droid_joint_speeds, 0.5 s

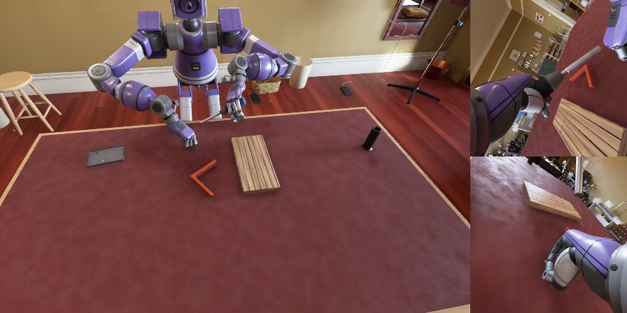R joints 106 46 -92 108 62 -45 20, 515 -68 5, 0 -1 -100, 65 76 -1, 0, tips 18 41 105, 19 54 107, 7 45 63, -10 43 56. L joints 94 55 -60 132 26 -75 32, 555 159 174, 50 26 -83, -79 53 -31, 0, tips 19 -68 115, 22 -74 125, 5 -43 121, -13 -61 121. Torso joints 326. Base. Camera 1339 11 789, -67 12 -73, 15 99 2

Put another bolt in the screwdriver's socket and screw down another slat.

[0.03, 0.01, 0.02, 0.02, 0.05, -0.03, -0.03, 0.99, 0.000, 0.000, 0.000, 0.000, 0.000, 0.000, 0.000, 0.000, 0.000, 0.000, 0.000, 0.000, 0.00, 0.00, 0.00, 0.00, 0.00, 0.00, 0.00, 1.00, 0.000, 0.000, 0.000, 0.000, 0.000, 0.000, 0.000, 0.000, 0.000, 0.000, 0.000, 0.000, 0.000, 0.000, 0.000, 0.000]
